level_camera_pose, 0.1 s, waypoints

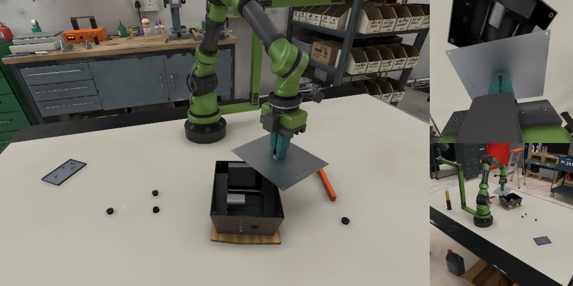R 144 351 471, 2 100 -1, -54 2 84, 8. Camera 505, -2 56 83, 100 4 0
R536588368502600499446502584008

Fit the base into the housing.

R526585363501600499473501596000
